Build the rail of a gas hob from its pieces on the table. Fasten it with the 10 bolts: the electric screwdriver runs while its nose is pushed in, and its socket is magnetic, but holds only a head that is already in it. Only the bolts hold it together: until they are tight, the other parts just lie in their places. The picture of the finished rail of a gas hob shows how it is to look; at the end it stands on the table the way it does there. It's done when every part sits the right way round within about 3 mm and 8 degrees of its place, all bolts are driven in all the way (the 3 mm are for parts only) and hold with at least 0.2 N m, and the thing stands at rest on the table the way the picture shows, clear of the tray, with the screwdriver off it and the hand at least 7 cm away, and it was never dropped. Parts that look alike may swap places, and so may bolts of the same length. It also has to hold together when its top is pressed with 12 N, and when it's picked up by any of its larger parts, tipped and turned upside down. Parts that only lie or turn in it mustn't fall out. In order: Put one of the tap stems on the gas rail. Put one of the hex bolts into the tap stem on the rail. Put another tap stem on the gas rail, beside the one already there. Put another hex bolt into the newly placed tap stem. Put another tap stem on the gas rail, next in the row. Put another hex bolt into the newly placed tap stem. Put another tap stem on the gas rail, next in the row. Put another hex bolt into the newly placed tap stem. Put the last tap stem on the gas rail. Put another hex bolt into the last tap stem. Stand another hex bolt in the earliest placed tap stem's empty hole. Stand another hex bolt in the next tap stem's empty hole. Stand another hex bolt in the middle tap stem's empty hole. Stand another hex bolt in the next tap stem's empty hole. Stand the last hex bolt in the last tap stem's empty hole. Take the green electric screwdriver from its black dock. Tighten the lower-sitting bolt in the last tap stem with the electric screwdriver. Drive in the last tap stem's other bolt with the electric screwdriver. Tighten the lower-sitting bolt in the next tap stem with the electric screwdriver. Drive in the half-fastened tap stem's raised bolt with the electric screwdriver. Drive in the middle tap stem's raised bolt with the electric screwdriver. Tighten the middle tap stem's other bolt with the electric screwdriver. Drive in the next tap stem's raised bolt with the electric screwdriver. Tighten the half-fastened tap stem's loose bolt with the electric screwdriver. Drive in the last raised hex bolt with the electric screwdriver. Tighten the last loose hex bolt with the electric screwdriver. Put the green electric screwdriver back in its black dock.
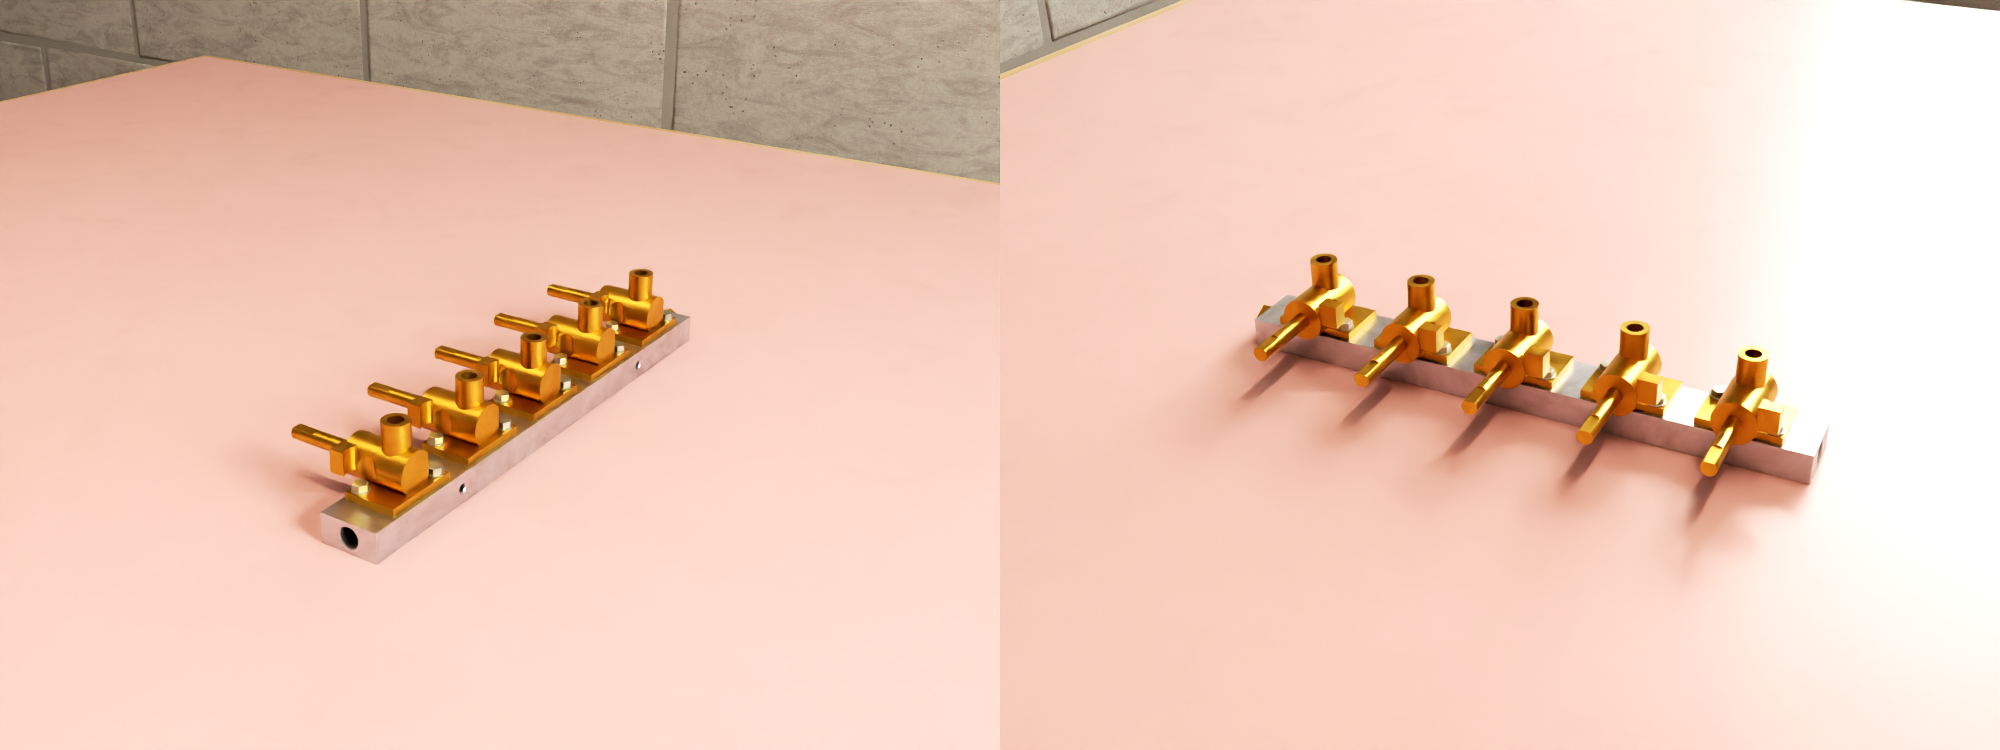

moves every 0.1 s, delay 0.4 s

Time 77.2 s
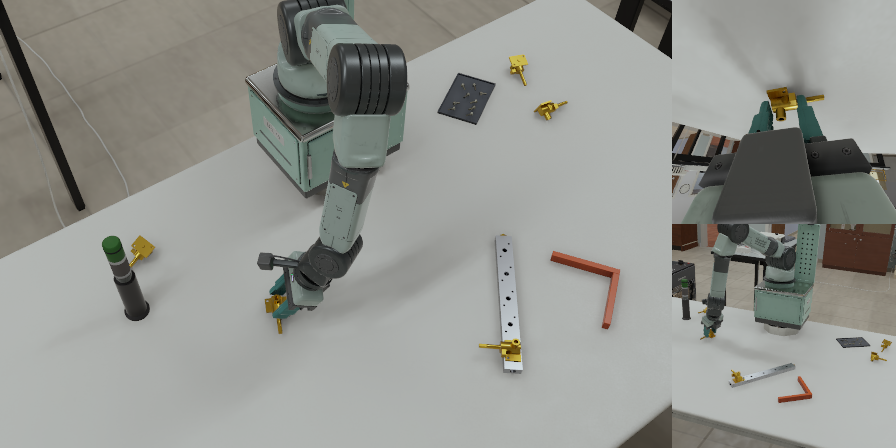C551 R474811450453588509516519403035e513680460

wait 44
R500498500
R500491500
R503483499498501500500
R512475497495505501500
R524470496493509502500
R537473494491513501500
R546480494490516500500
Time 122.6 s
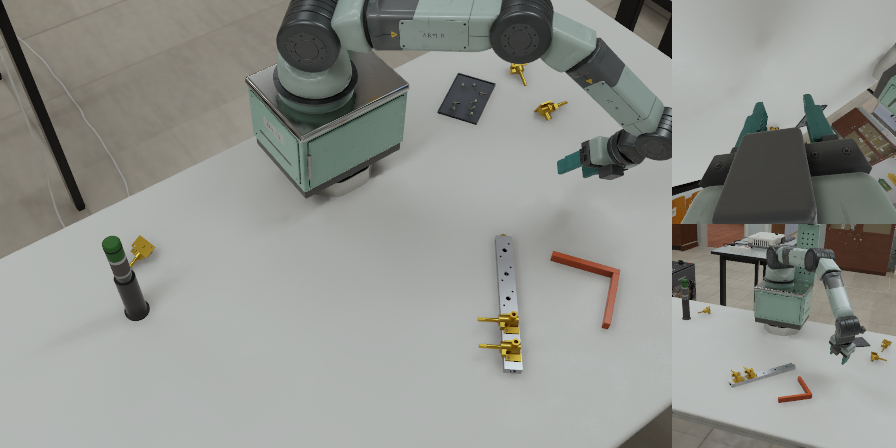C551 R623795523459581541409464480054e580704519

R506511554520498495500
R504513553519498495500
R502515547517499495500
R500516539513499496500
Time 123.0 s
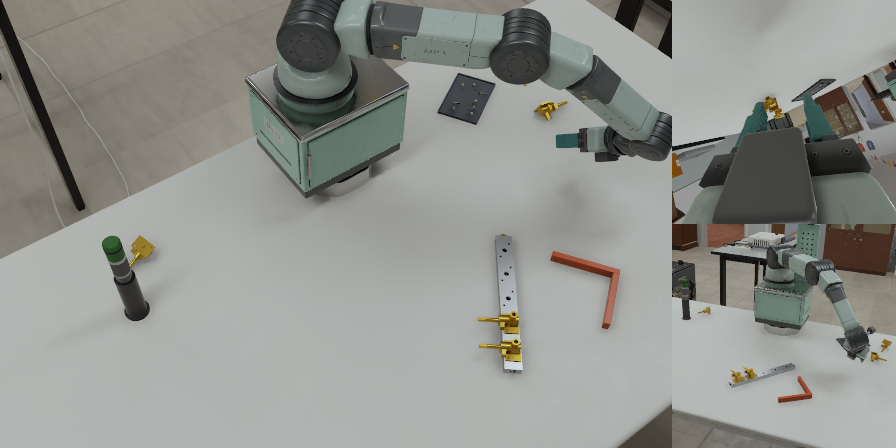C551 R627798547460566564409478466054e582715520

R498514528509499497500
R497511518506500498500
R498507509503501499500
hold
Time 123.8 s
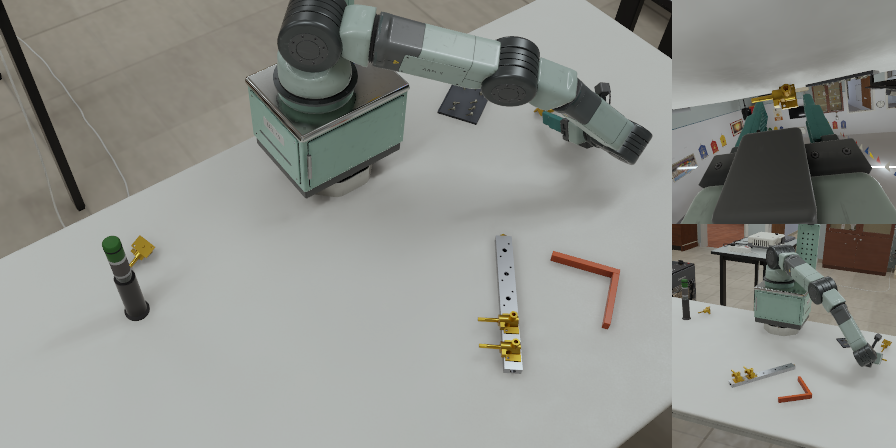C551 R627808575463544581409499458054e582736527

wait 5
R500500500500500500494
R499502502500499500500
R498504506
R497505509500499500500
R496506510
R496505509
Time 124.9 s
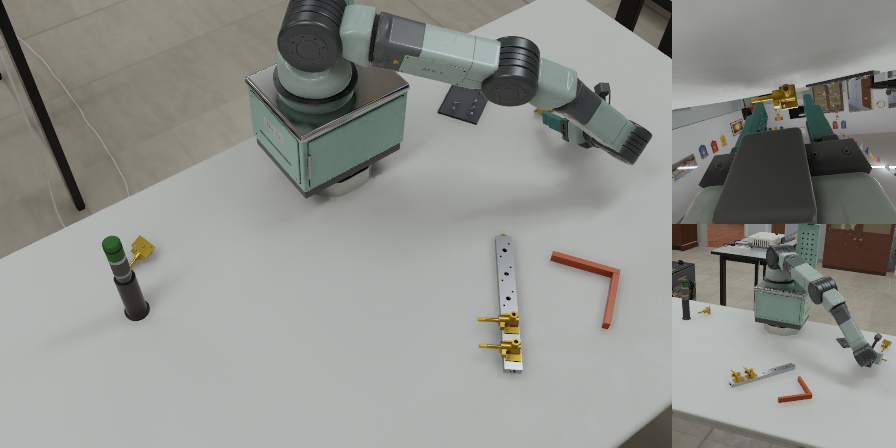C551 R627808575463545581409500458048e582735527

R497504508
R498502505
R498502503
hold
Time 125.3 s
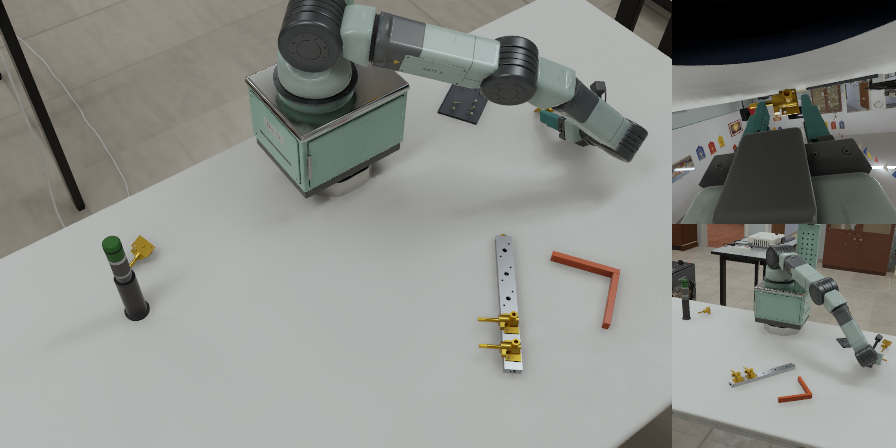C551 R626811579461544581410499457048e582737529

hold
R500500500500500500460
R500500500500500500460
R500500500500500500460
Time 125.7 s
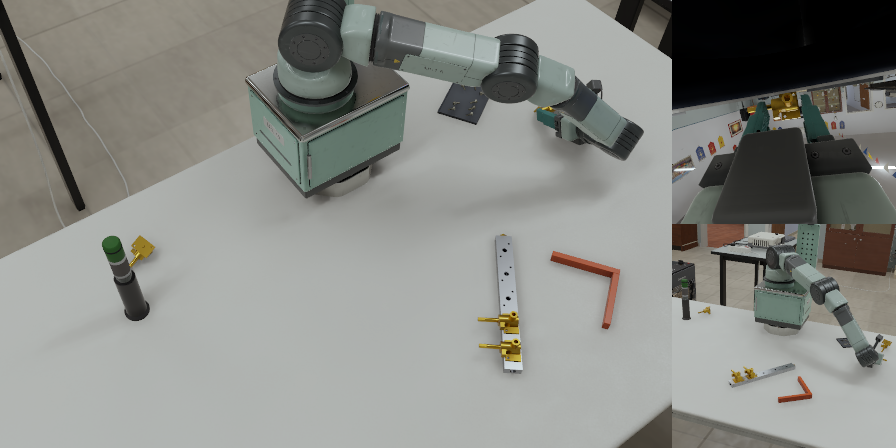C551 R625811581462544581410499457048e583736530

R500500500500500500461
hold
hold
hold
hold
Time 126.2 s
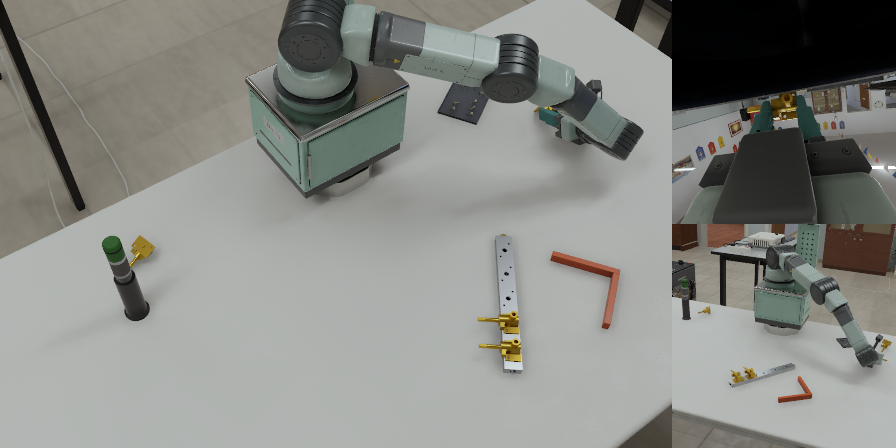C551 R625811581462544581410499457035e583736530

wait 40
R500494500500499500500
R500485500501499499500
R500476491504497496500
R499471479507494493500
R498472466509492488500
R498475456511491484500
R497481451511491481500
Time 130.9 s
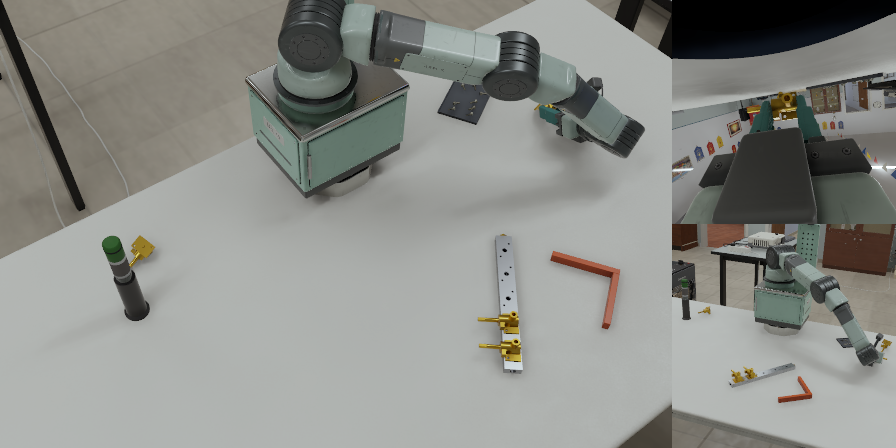C551 R625809581461544581410500457035e583733529

R497486451511491479500
R497488450512490477500
R496489452512490476500
R496490454511491475500
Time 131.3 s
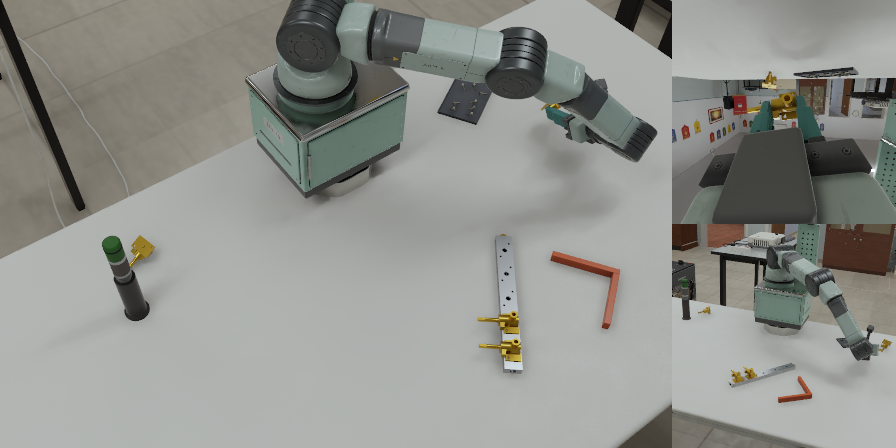C551 R624797567460541582417521449035e582725519

R495492455510491474500
R494493457510491473500
R493494457509491473500
R492495459508491474500
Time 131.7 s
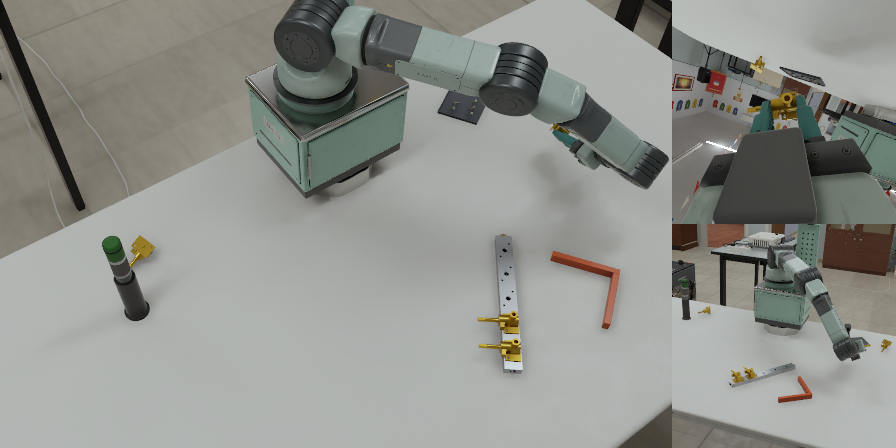C551 R623792546462540583437555445035e578723507

R491495459507490473500
R490495461507490473500
R488496460507490472500
R486497462505490473500
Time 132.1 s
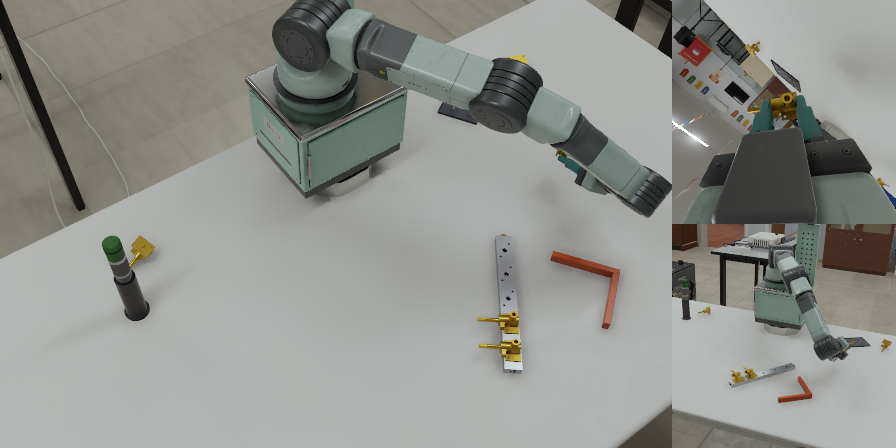C551 R621789527467542585472581449035e573722495

R484497460504490472500
R482498461504490472500e481491479
R481500463504490473500
R479500461502489472500
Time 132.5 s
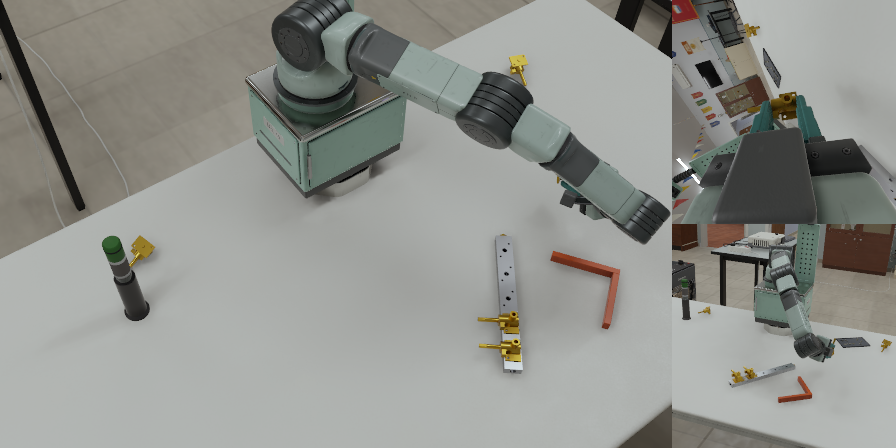C551 R617787510472545585514589457035e566721485

R478500461501489473500
R476500461500489473500
R475501461500490473500
R474502460499490473500
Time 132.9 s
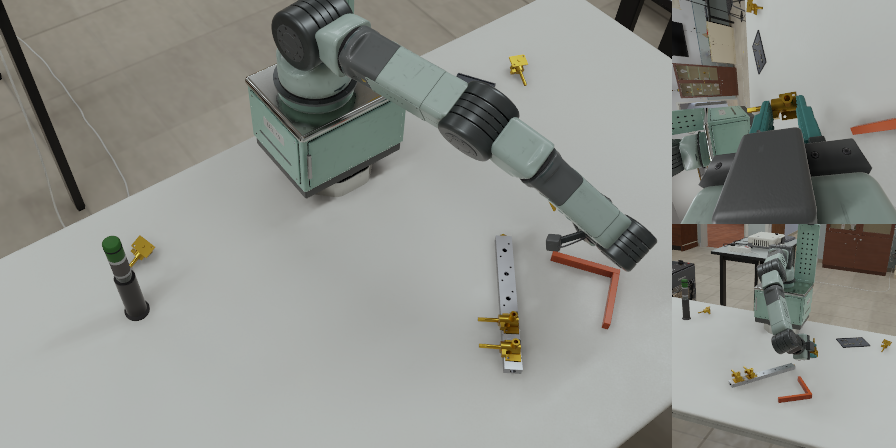C551 R609787493480550584555577468035e558717475

R473504460497491475500
R471507458496491476500
R471511459496493478500
R476516467496495482500
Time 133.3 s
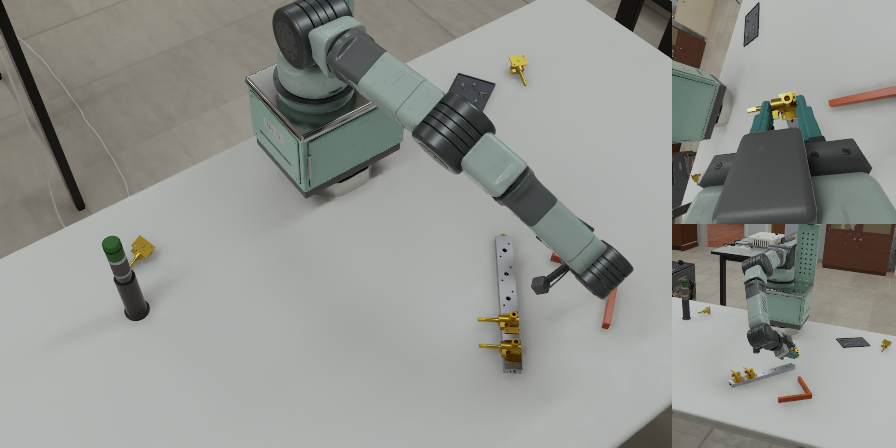C551 R599787476488556582585548480035e546713465

R482521476497497486500
R491520488499498492500
R497515496
R500508500
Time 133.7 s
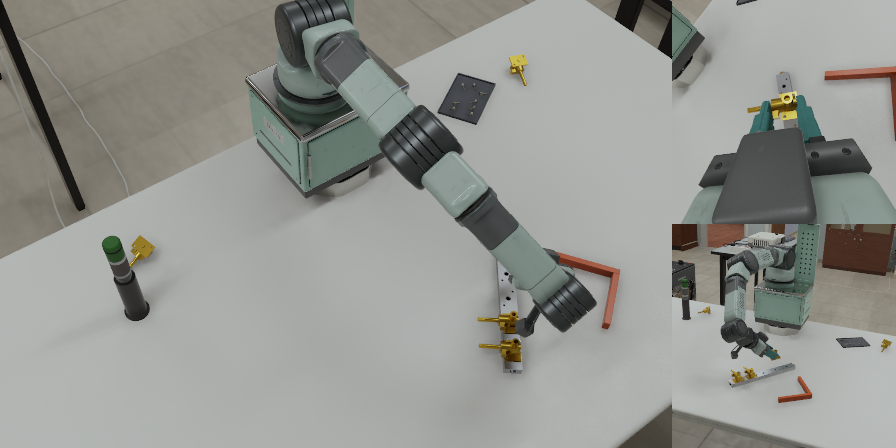C551 R587790459499562578599514490035e533713457

R501503500
hold
R500499500500501500500
hold
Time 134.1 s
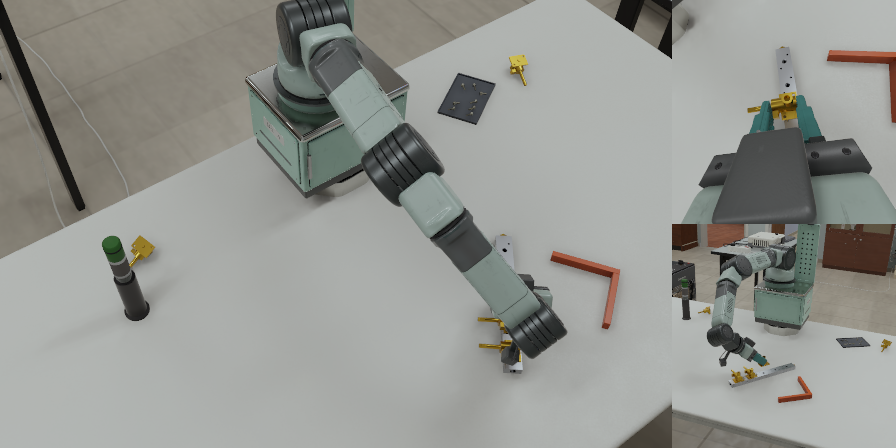C551 R582798452505564577600500493035e528719455

hold
hold
R500500500
hold
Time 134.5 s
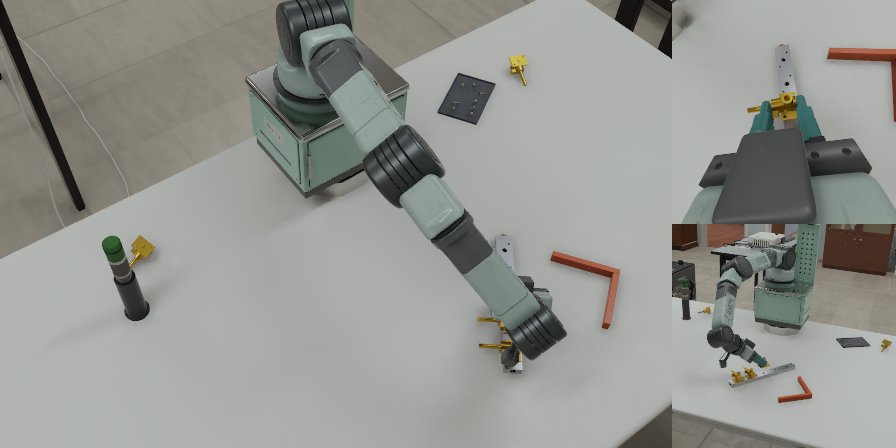C551 R583799452505564577600500493035e528720455

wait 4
R500501500
R500509500
R500515500
R500515501
R500510500
R500507500
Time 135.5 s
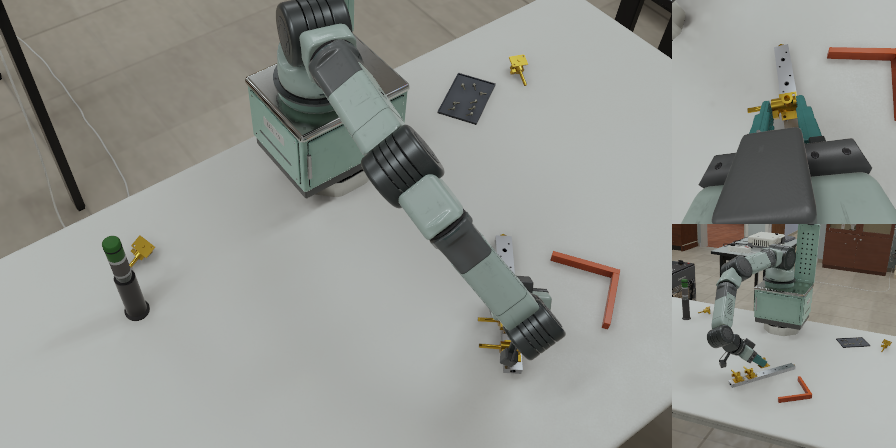C551 R583800452506564577600500492035e528720455

R500505500
R500502500
hold
hold
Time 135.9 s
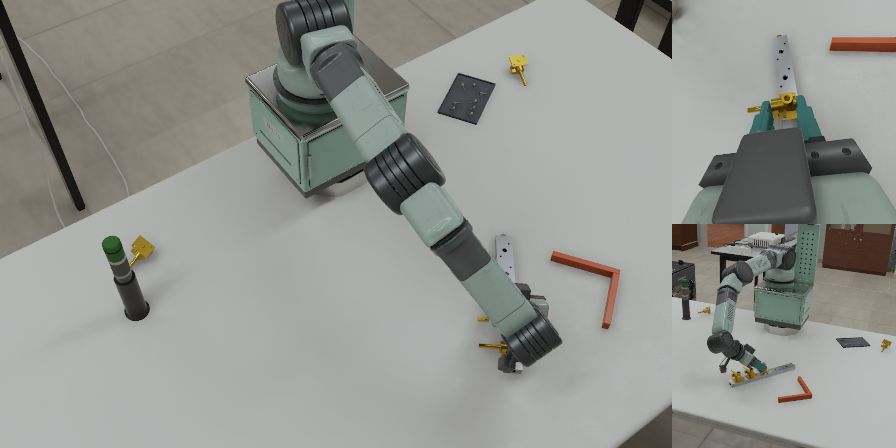C551 R583805452506564577600500492035e529725455

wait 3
R500500500
hold
R500501500
R500501500
R500501500
R500501500
R500501500
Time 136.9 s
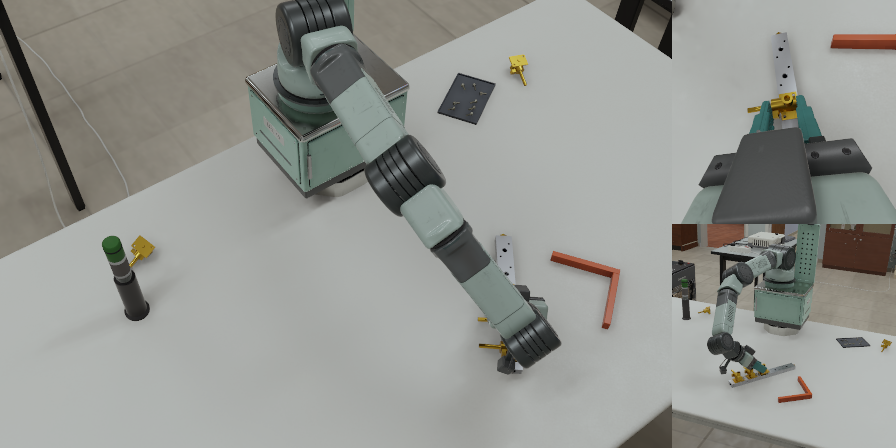C551 R583806452506564577600500492035e529726455

R500501500
R500502500
hold
R500502500
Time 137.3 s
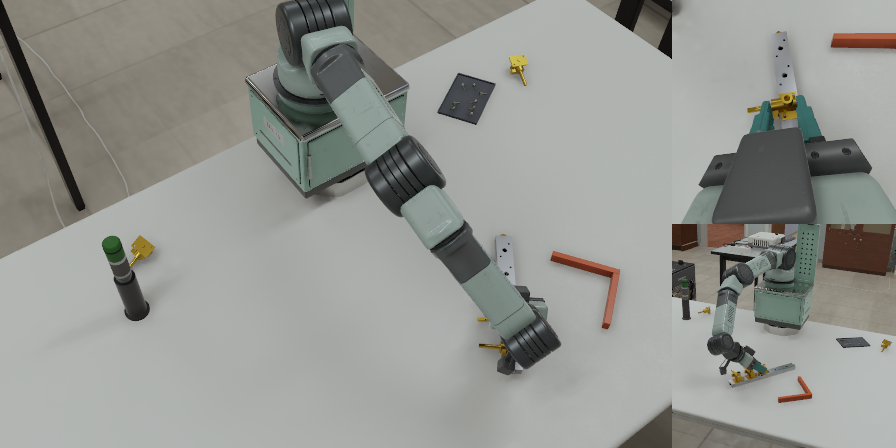C551 R583807452506564577600500492035e530727455

R500501500
hold
hold
R500500500
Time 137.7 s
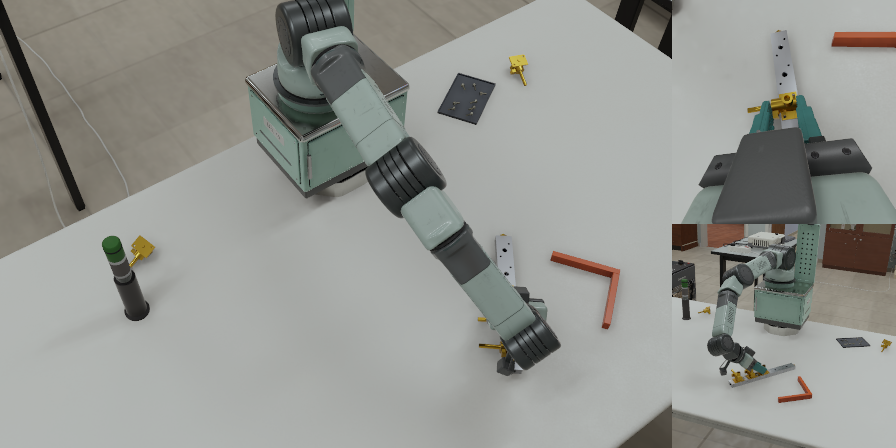C551 R583808452506564577600501492035e530727456

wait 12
R500500500500500500514
R500500500500500500512
hold
hold
R500499499
R500497496
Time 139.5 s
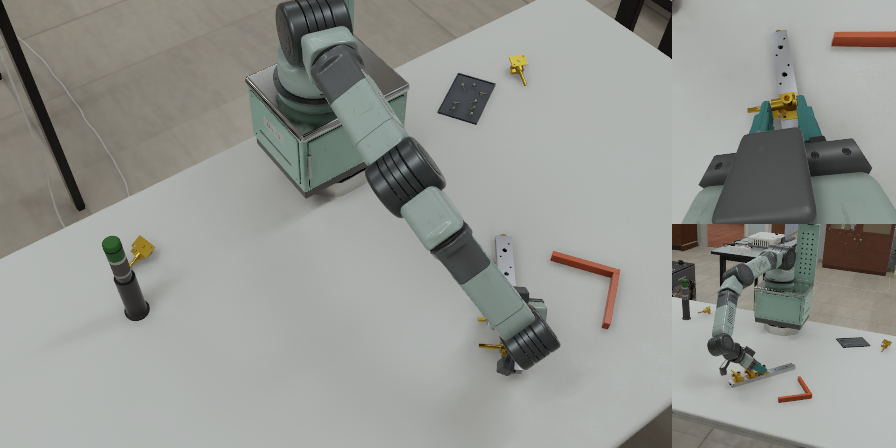C551 R583808452506564577600500492043e530727456

R500495493
R499492490
R499491490
R499492491
R500494493
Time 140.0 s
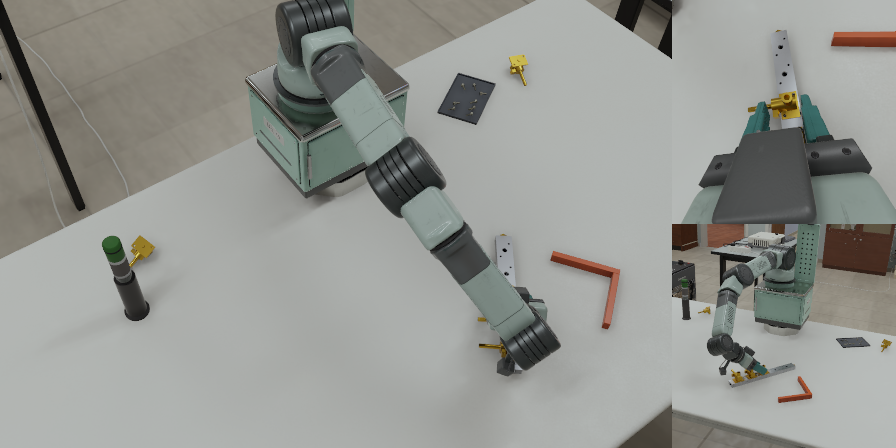C551 R583807452506564577600500492047e530727456

R500496496
R500499499
hold
hold
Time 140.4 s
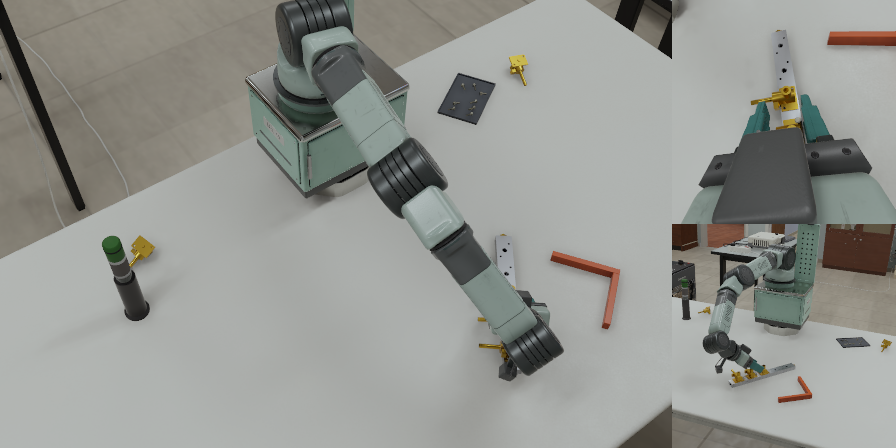C551 R582804447506564577600500492047e531728456

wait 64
R500497500500499500491
R499490502500498502500
R499482508500496505500
R498475519501493509500
R497473529502490514500
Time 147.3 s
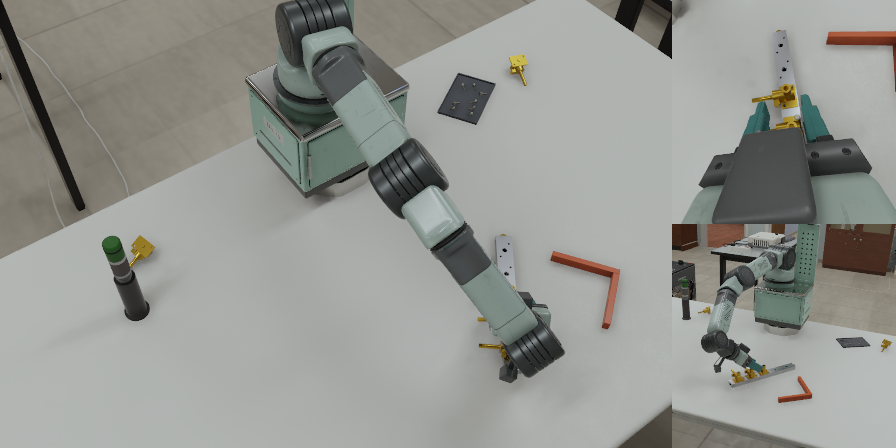C551 R582803446506564577600500492047e531729456

R495475539501488519500
R494479545499487522500
R494483546497487523500
R495486547495486523500
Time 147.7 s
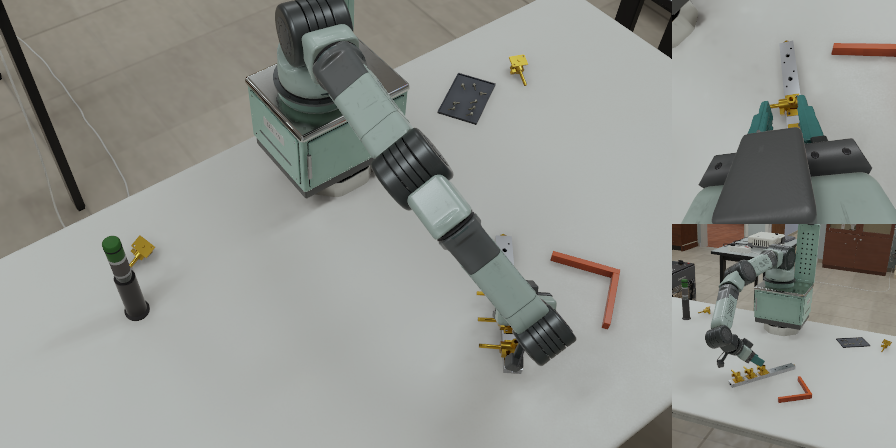C551 R582796450496564577600508498038e533722457

R496488547492486523500
R496490545490486522500
R497492544488486520500
R497493542485485518500
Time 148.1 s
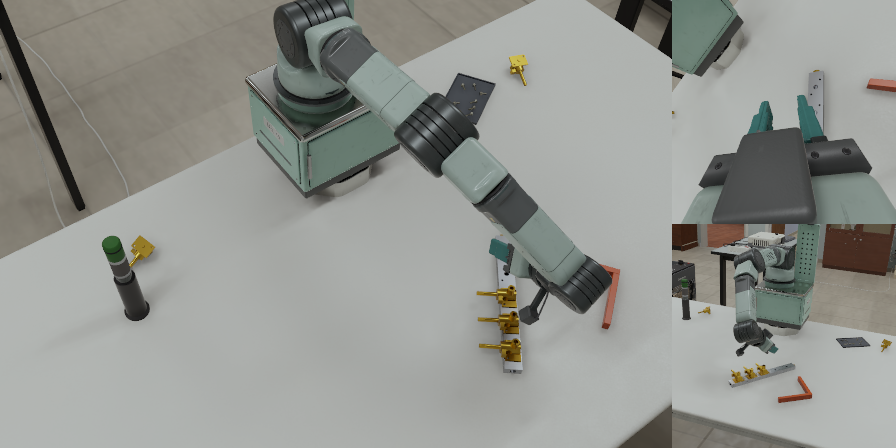C551 R579787468464559573592537515038e542709463

R498494543483485517500
R498495541481485514500
R499496541480484511500
R500496541480484509500
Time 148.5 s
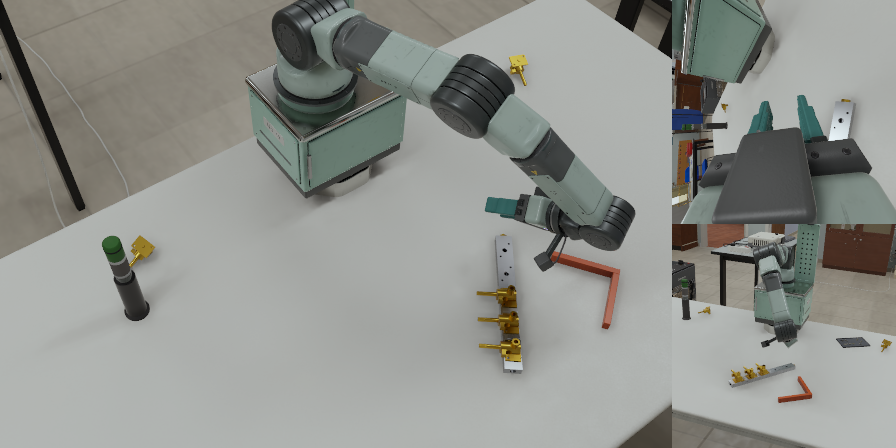C551 R577783488433551554571567524038e556701476

R500497542479483507500
R501498540478483504500
R502500541478483500500
R503502541478483497500
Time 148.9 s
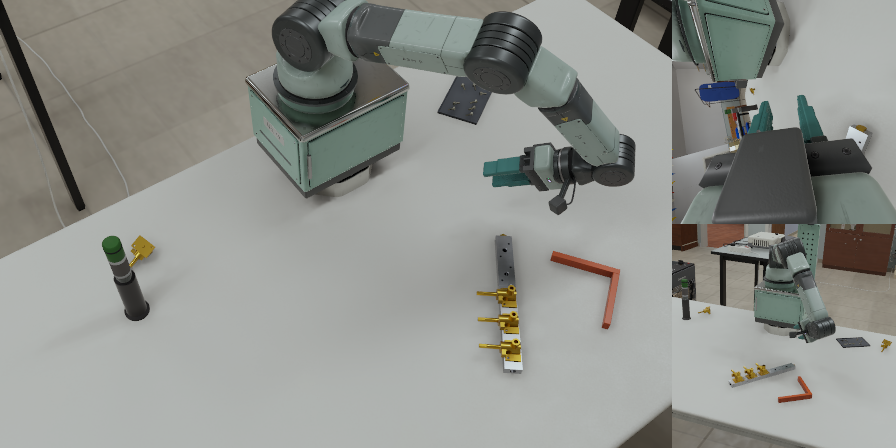C551 R576780506414546522549585516038e569696495

R504503541479483495500
R505504541480483492500
R504505542481483489500
R504506543483484487500
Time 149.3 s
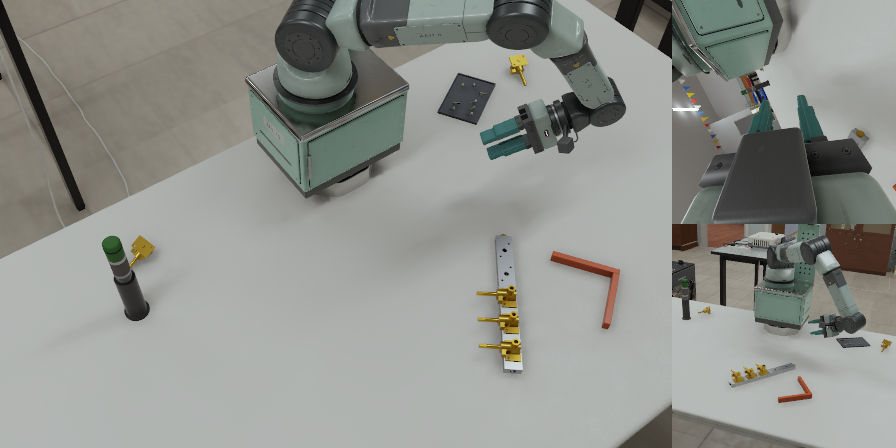C551 R576779524410542485542591498038e578693519

R505507545484484485500
R506509545486485483500
R506510545489486481500
R506511548491486479500
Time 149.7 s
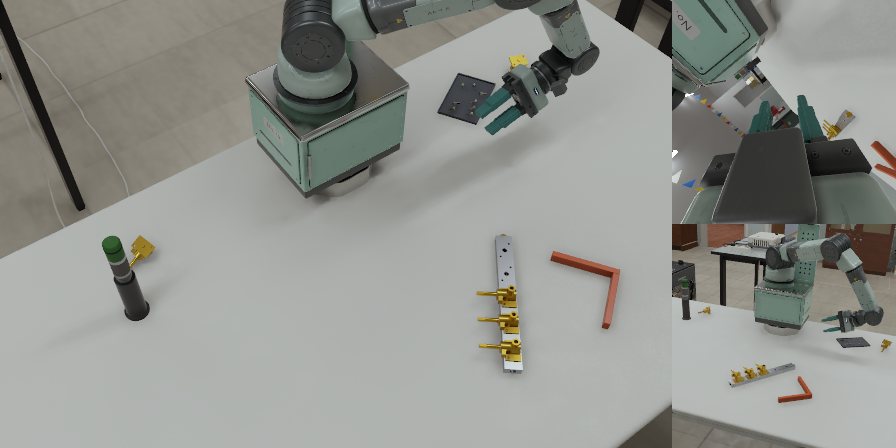C551 R578781541423541451555582484038e580693545

R506511549493486479500
R506513548495487479500
R506516549497488478500
R506519549500489478500
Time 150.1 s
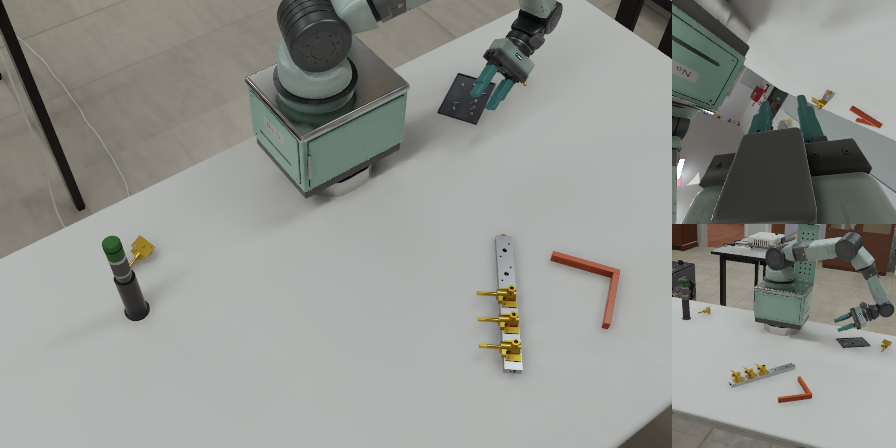C551 R580785561448545427577562483038e575694569

R506523548502490480500
R506525544503491482500
R505526533503494486500
R503524520502496490500
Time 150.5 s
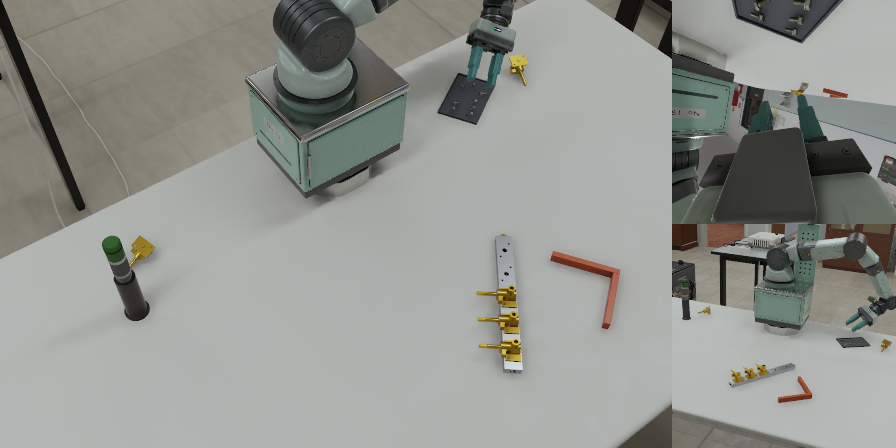C551 R583790582479550416595532496038e566697590

R502519509501497494500
R501513504501498497500
hold
hold
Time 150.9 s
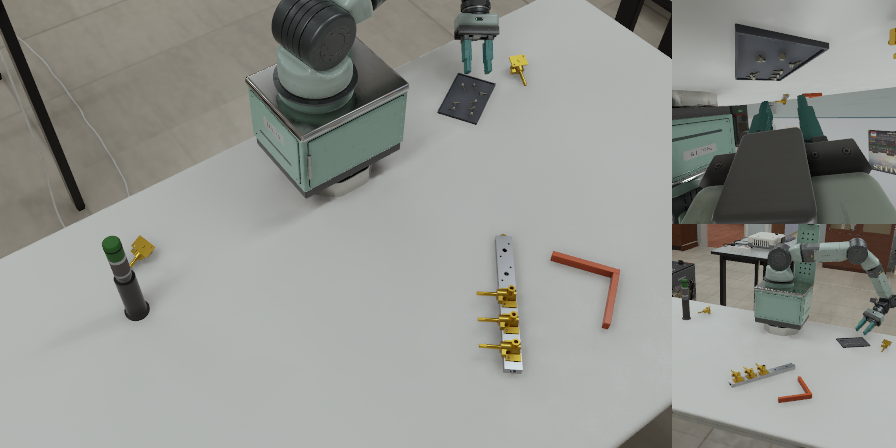C551 R585801600503555417599506508038e557706603

hold
hold
hold
hold
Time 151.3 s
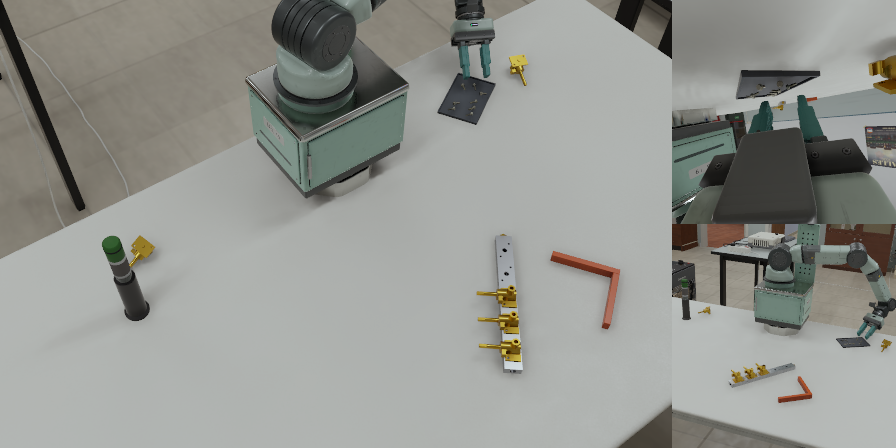C551 R585806603509556417599500511038e555711606

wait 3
R500501500500500499476
R500503499
R499504499500500500500
R500505499
R500506500
R500506499
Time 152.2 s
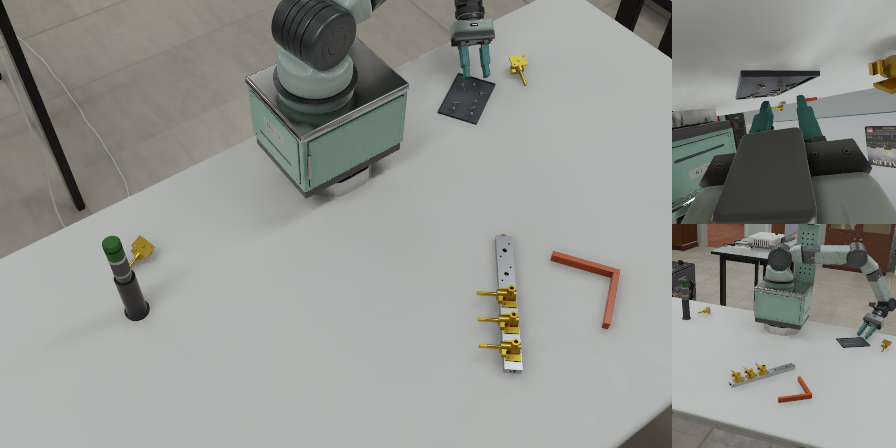C551 R585807603510556418599500511029e555711606

R500505500
R500505500
R500505500
R500505500
